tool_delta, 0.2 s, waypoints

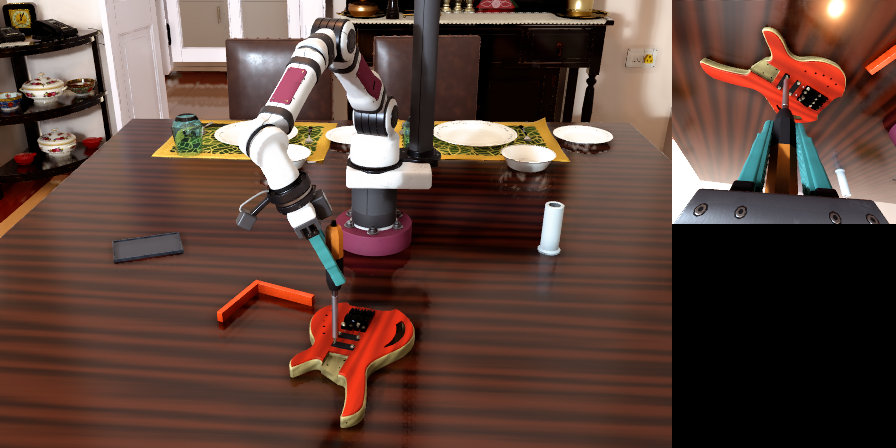R -4 543 982, 42 90 5, -12 0 99, 27. Camera 1467, 0 42 91, 100 1 0

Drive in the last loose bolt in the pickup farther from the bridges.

R501500503500500500490
